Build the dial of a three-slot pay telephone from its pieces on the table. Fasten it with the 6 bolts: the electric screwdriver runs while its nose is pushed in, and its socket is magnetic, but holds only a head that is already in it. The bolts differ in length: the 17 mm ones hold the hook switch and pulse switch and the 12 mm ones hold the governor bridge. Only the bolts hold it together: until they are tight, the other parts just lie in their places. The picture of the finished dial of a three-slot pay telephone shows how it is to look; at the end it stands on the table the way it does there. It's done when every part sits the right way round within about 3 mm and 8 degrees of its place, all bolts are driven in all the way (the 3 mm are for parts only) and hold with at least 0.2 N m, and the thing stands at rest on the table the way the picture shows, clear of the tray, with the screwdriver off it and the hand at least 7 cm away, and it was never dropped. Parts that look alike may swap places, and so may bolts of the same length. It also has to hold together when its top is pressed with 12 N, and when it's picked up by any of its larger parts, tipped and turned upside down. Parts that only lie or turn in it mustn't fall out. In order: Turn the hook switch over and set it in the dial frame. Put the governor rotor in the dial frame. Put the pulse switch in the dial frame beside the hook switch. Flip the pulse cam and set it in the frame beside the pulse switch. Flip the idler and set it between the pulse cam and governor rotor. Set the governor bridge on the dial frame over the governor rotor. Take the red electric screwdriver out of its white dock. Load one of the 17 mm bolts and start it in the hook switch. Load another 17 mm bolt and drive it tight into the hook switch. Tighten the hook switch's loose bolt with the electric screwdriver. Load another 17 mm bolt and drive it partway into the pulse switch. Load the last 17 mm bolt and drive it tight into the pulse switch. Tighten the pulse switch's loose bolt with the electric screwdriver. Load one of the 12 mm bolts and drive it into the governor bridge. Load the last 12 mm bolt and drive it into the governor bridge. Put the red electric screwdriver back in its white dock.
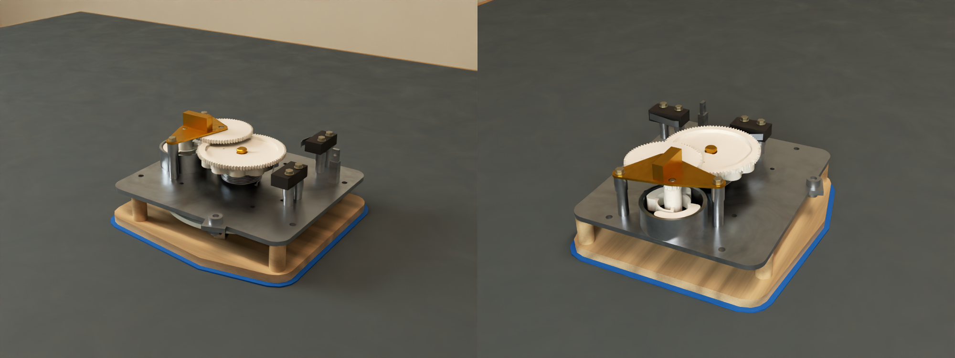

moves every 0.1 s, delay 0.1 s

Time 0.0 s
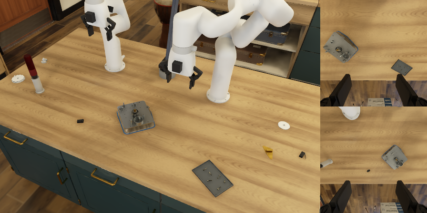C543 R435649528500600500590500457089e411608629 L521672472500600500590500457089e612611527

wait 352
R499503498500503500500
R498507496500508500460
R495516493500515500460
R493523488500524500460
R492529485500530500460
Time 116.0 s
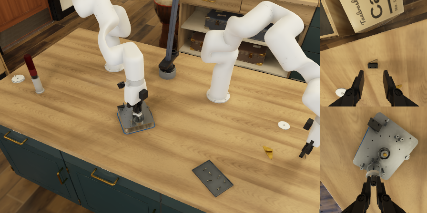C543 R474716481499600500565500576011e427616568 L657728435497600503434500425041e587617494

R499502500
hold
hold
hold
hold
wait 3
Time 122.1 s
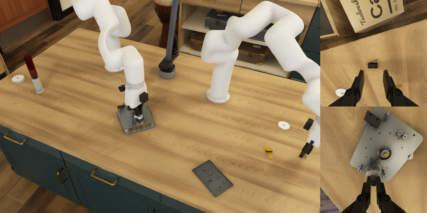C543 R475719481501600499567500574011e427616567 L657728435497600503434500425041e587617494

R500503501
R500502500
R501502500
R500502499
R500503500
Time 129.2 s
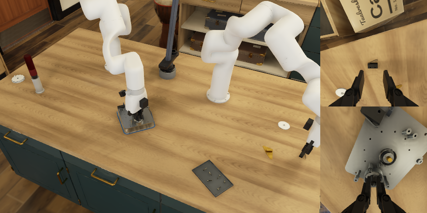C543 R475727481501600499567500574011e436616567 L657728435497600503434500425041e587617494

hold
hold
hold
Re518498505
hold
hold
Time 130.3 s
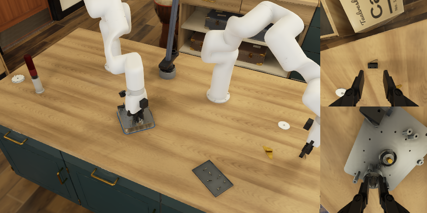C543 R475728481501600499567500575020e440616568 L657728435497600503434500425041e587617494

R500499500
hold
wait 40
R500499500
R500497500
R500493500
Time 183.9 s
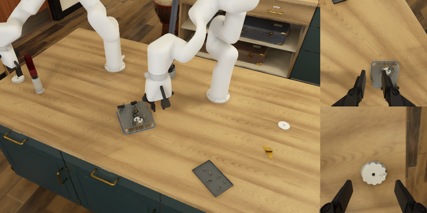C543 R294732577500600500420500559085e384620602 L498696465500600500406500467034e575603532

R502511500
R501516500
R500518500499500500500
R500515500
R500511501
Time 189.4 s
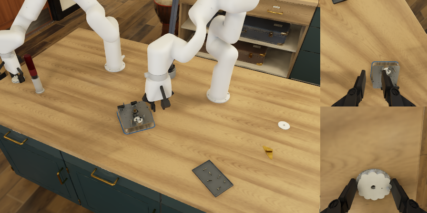C543 R294742577500600499420500560073e379624601 L498696465500600500406500467034e575603532

hold
R501499500
R501495500 L499499500501500501500
R500486500 L498499500501500502500
R498476499 L498499500501499503500
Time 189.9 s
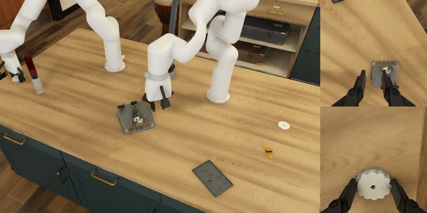C543 R294741577500600499420500559072e380624601 L498695465499600501406500467034e575603532

R500472491499499499500 L498500502502499503500
R503472482498498496500 L497499501502499504500
R505472470497497493500 L496499502502499505500
R506473462497497492500 L496498503503499506500
R509473454496496491500e493507495 L495498505504499507500
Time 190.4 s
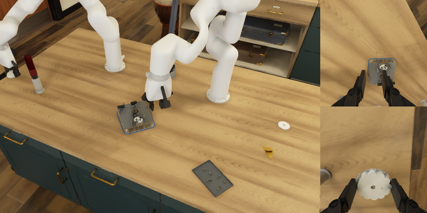C543 R295726567506600496418508557072e384620601 L496695466492600505407494465034e576603533

R510475455495496490500 L494497505504498508540
R511476457494496490500 L494497505504498508540
R513475456494496490500 L494498504504498508540
R515475455495496490500 L494498504505498509540
R517475456495496491500 L493497505505498509535
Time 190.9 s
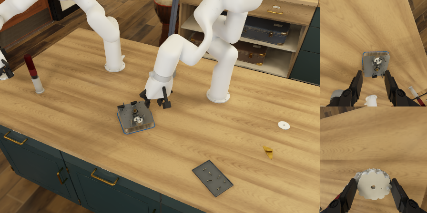C543 R302712542524596487417527549072e380625597 L493694468477597512409483461052e578603534

R519476456494496491500 L493497505505498509500
R519478457494497491500 L494498505505498509500
R523483458494497490500 L495498504505498509500
R528487459493496490500 L494497505505498509500
R532492461493496491500 L493497506505498509500
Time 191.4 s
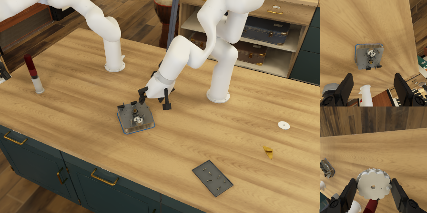C543 R313700518541589479420546539072e376631590 L490692471461590520415472456083e580603534

R535496462493496491500 L493497504505499509500
R538499460492496490500 L493497504505499509500
R538501462492497490500 L494497505506498509500
R539500464492497490500 L494497506506498509500
R543500463492497490500 L495497505505498509500
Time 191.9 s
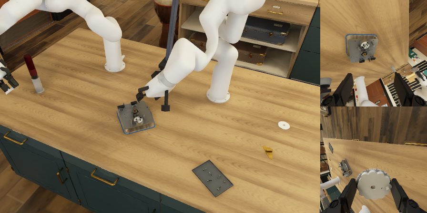C543 R333699497557577471427564526072e376634585 L486691474446580527422463450083e581603534

R544501466492497491500 L494497505505499509500
R543500470492498491500 L494497505506499509500
R545499474492498491500 L494498505506498508500
R549499475491497491500 L494498505506498508500
R548499478491497492500 L494498505506499509500
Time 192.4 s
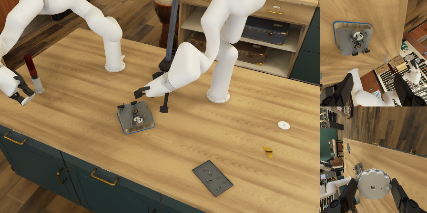C543 R358699480572560465439579511072e378634582 L483689476433567532430457443083e581603533

R548498482491498491500 L494498505506499509500
R551498485491499491500e502494506 L494497505506499509500
R550499489491499491500 L495496504505499508500
R550499492491498491500 L495497504506499508500
R551498493491498492500 L494497505506499509500
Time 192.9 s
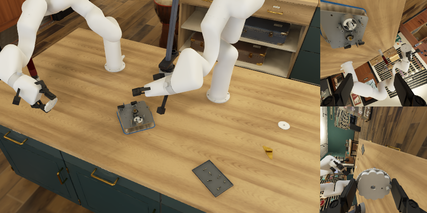C543 R386698471582541459453588494072e379631584 L479687479423551538438453437083e579603532

R551498495491499492500 L495498505506499508500
R553498496491499491500 L495497504506499508500
R551497499491499491500 L495497504505499507500
R552496503491499491500 L495497504504499506500
R552495508491500491500 L496497503504499506500
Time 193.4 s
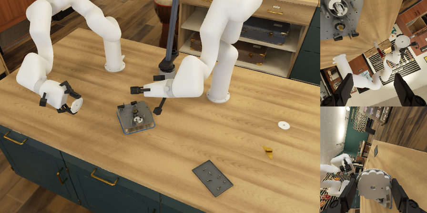C543 R415696469588520457468592477072e380629584 L476686481416536541446452431083e576603530

R549494511491500491500 L498499502503500505500
R551493514491500490500 L498499502503500504500
R550492516490500491500 L497498502502500503500
R547493517490500491500 L499499501502500502500
R547492520491500491500
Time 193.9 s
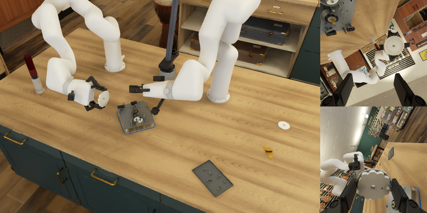C543 R442693476590497456484590460072e379630587 L475685483413527542450451428083e574603528

R546492522491501490500 L500500501501500501500
R541492522491501491500
R533495520493500493500
R522496514495500495500
R511498507e495508499
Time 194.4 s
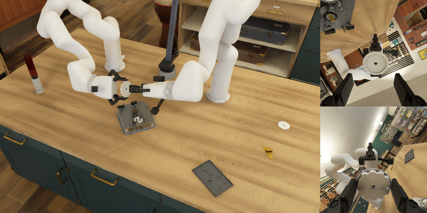C543 R464689487587476457497585447072e374636586 L475685483413526542451452428083e573604528

R505499503499500499500
hold
hold
hold
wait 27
L498501501
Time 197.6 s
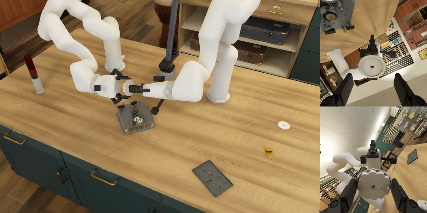C543 R466689488587474457498584446072e373638586 L475685483413526542451452428083e574604528

L495502503
L491504506
L489505507
L488506508
L490505505501499500500
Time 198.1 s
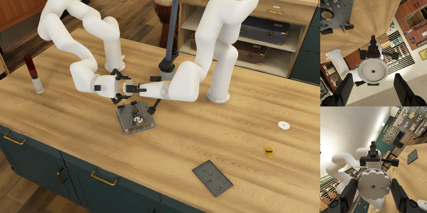C543 R466689488587474457498584446072e373638586 L471687486413526543450452428083e572604528

L491503504
L492502504
hold
L498501501
hold
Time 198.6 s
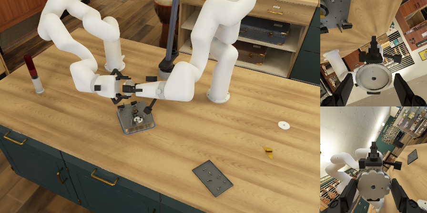C543 R466689488587474457498584446072e373638586 L467688487413525542451453427083e569604527

hold
L500500499500500500480
hold
hold
hold
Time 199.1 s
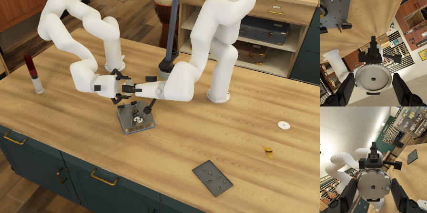C543 R466689488587474457498584446072e373638586 L467688487413525542451453427074e569604527

hold
hold
hold
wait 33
R500500500500500500514
R500500500500500500513
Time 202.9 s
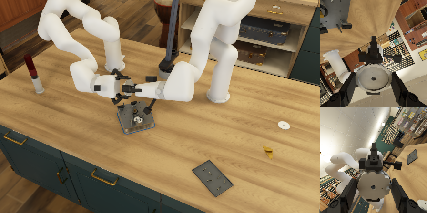C543 R466689488587474457498584446072e373638586 L467688487413525542451453427072e569604527

hold
hold
R499500500 L501500501
R496500502 L503500500
R492501504 L505499498
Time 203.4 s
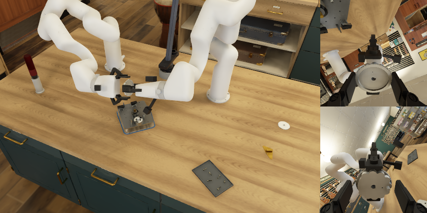C543 R466689488587474457498584446085e373638586 L467688487413525542451453427072e569604527

R485504506 L509498495499500499500
R480506507500500502500 L511498495497500497500
R475506502502500507500 L510502496494501492500
R474504494504500512500 L506507500491502487500
R470504485506500520500 L502510503486502481500
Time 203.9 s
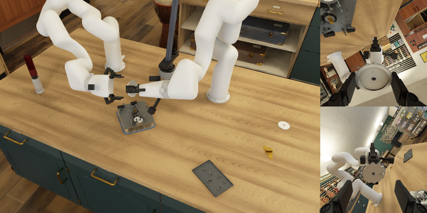C543 R457691491588479457494584447085e373634592 L472688485415532541448452429072e573603529

R469504479508499526500 L501514505483503476500
R466503479509499530500 L499514505482504475500
R466504485510499531500 L498515504482504475500
R463503491510499531500 L497515505482504474500
R464504499510498530500 L499515505483505474500
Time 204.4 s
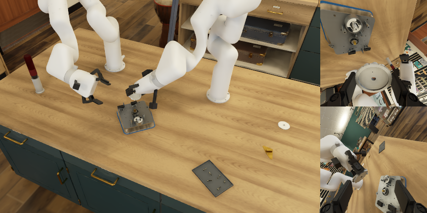C543 R439693481586529458454579459085e393615594 L472695487439574530425460447072e577603533

R462502506510497531500 L498516506483506473500
R463503513510497530500 L499518506485506474500
R464503519510497529500 L499522509487505476500
R466502524511496530500 L498525509488504478500
R468502531512496530500 L497528511491504484500
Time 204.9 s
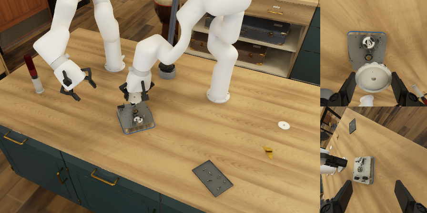C543 R418695486557577471418549469085e416605596 L472705490482598508408487463072e568604532

R472503537513495529500 L497530511495502491500
R476502540513495527500 L497528507498501496500
R480502539512496524500e552504508 L498523503e485505500
R485502531509497519500 L499516501
R491503521506498512500 L500510500
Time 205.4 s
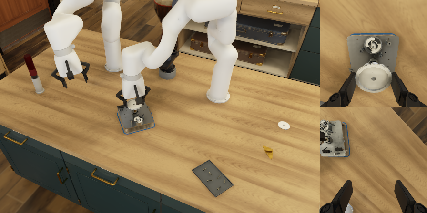C543 R403695505511599493405508469085e443604600 L470720495499600500405499468072e556607530

R494502512504499506500
L501502500
L500500500
hold
hold
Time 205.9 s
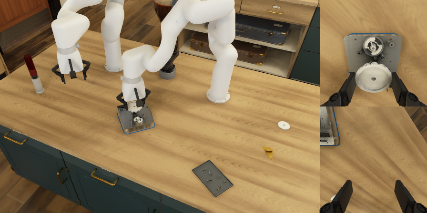C543 R401696511500600500406499467085e450605601 L470722495499600500405499467072e554608530

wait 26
L500501500
L500503500500499499500
L500506500501499499500
L500507500501499500500
L500506499
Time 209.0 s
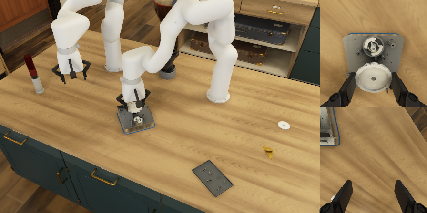C543 R401696511500600500406500467085e450605601 L470724495500600501406500466072e553608530

L500504500500499500500
hold
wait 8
L500500501
hold
hold
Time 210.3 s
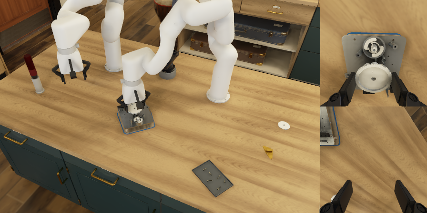C543 R401696511500600500406500467085e450605601 L470725495500600501406500465072e552608530

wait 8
L500501500
L500503500
hold
L501503500
L500502500
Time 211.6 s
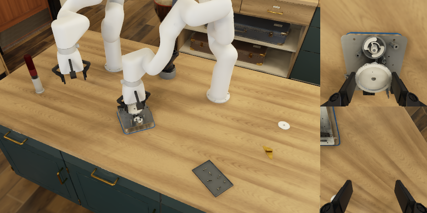C543 R401696511500600500406500467085e450605601 L470726495500600501406500465072e552609529

L500503500
L500502500
L500502500
hold
L500502500
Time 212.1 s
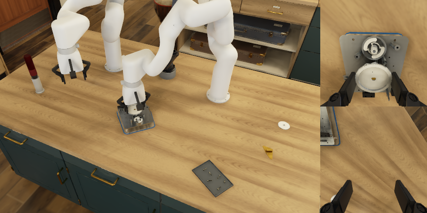C543 R401696511500600500406500467085e450605601 L470728495500600501406500465072e551609529

L500502500
L500503501
hold
L500502501
L500503501
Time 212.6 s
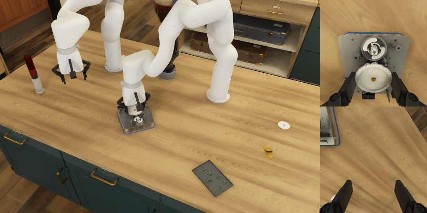C543 R401696511500600500406500467085e450605601 L470729495500600501406500465072e551609529

L500500500
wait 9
L500500500500500500514
L500500501500500500509
hold
hold
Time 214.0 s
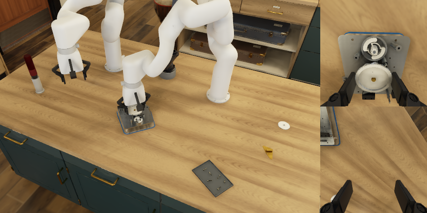C543 R401696511500600500406500467085e450605601 L470729495500600501406500465076e551609529

hold
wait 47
L500499500
L500497499
L500492499
L500487499
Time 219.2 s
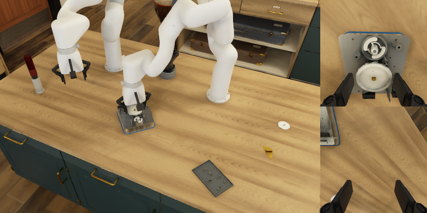C543 R401696511500600500406500467085e450605601 L470728495500600501406500465081e551609529

L501483499
L502481498
L507481492501499501500
L517486485502498502500
L528494477503497502486
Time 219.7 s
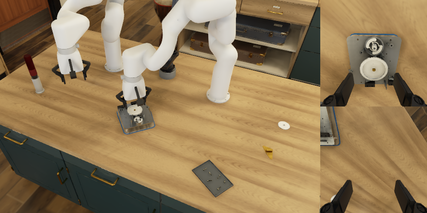C543 R401696511500600500406500467085e450605601 L471719494499600501406499465081e557607530

L534499472504496503500
L538501469504495504500
L541502470504495504500
L542502473503496503500
L543502476502497502500
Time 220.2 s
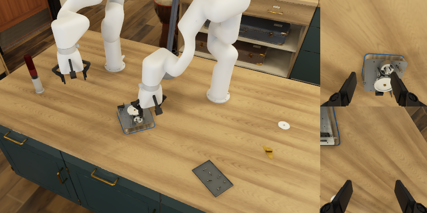C543 R401696511500600500406500467085e450605601 L490718478492599507409496458067e567604530

L544501478502498501500
L542501482501499501500
L537501487
L527502491
L514501495
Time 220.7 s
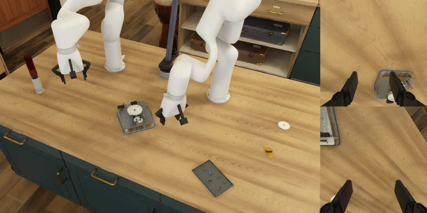C543 R401696511500600500406500467085e450605601 L513719467489599510411494455067e577603531

L506501498
hold
L500500500
hold
hold
L500500500
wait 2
L502500499
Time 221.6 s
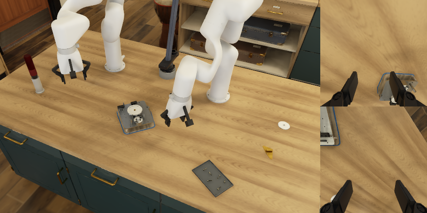C543 R401696511500600500406500467085e450605601 L517719466489599509411495455067e578603532

L509501494501499499500
L522503487502498498500
L536504480503497498500
L549506477504497497500
L563507476505496497500
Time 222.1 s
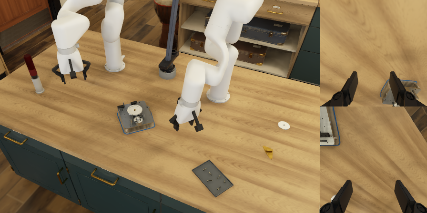C543 R401696511500600500406500467085e450605601 L529720459492599512412499452067e578603530

L575508480506495497500
L586507485507493498500
L593508495509493500500
L596507506510493502500e508503485
L597507518511492503500
